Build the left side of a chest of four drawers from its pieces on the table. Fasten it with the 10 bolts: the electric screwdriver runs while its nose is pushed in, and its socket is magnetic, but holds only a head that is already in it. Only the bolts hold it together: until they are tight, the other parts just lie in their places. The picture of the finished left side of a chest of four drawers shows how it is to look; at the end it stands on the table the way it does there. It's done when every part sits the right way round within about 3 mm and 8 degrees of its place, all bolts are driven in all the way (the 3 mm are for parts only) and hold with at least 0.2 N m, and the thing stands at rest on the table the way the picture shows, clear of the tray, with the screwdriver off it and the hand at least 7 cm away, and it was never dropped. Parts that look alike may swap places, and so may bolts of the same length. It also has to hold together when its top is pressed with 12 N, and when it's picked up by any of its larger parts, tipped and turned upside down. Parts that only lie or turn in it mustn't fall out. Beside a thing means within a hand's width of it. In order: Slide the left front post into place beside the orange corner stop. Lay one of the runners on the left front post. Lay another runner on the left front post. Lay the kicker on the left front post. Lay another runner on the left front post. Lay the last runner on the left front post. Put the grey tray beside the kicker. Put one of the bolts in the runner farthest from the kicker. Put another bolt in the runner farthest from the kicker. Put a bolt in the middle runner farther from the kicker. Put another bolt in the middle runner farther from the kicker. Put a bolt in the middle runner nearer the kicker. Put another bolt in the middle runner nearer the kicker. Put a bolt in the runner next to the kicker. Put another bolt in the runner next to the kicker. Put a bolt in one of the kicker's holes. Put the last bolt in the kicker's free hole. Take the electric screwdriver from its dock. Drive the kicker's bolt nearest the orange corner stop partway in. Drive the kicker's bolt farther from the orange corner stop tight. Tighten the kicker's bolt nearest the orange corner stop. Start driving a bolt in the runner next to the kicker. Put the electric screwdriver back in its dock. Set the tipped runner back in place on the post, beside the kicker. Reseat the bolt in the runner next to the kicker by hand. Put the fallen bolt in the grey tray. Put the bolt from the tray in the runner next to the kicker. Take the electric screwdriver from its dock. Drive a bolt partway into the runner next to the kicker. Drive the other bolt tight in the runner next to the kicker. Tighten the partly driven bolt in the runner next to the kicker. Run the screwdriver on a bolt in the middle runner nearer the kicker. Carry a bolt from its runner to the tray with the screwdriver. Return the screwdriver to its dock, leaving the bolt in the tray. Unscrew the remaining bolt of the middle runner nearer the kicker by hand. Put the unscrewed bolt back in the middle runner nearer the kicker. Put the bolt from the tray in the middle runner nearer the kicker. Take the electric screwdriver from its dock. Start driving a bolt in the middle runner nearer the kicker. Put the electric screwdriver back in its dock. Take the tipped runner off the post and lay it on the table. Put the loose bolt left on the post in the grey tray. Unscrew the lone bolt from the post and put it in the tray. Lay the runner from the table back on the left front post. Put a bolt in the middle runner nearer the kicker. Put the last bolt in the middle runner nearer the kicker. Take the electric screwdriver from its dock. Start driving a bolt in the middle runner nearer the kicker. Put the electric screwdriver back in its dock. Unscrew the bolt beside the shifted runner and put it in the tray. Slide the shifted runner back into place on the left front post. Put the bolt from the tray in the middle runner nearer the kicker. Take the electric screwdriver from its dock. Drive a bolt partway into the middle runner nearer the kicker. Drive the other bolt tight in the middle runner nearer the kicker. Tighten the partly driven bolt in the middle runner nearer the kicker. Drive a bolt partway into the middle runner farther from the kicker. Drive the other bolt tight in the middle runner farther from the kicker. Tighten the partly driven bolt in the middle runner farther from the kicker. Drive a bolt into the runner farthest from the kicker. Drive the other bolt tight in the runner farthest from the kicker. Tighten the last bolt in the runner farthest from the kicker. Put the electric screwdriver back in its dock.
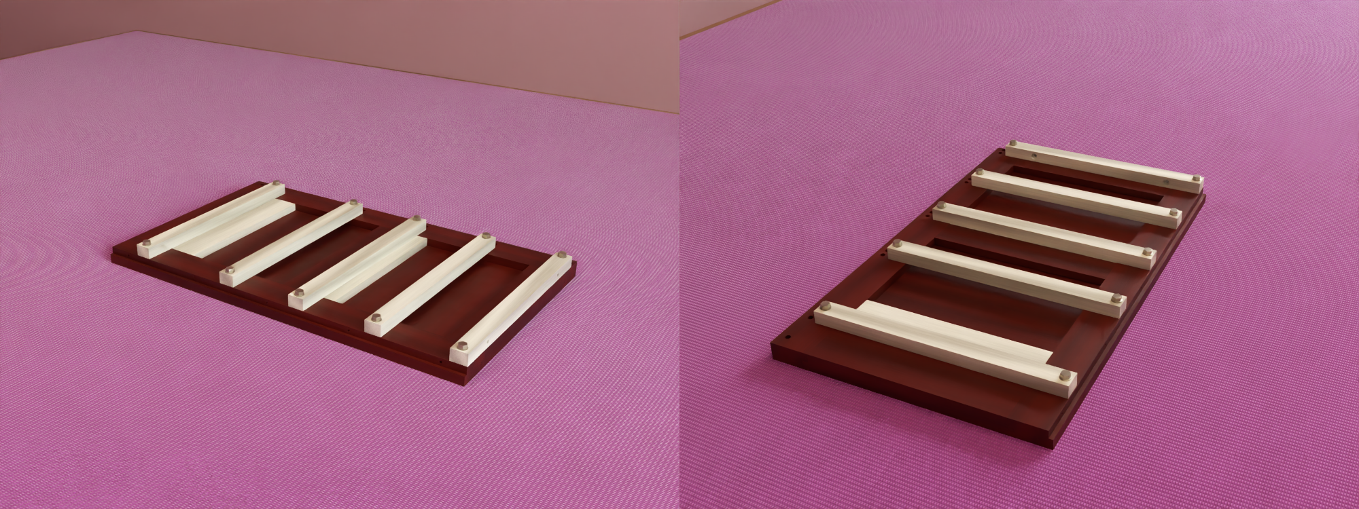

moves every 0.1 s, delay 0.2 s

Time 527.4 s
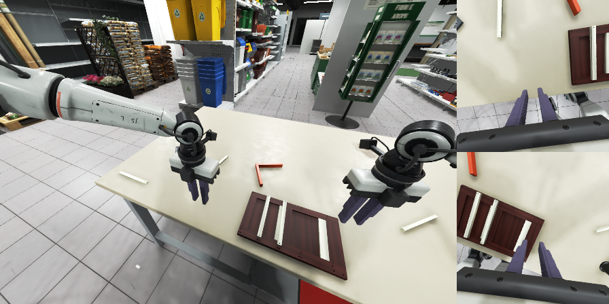C538 R587605307499600501599501486030e630522248 L479608330499600498593500464025e416512301 E508538

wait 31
L497500501500499500504
L491501505500495500500
L484502509500490500500
L476503513500486500500e482508496
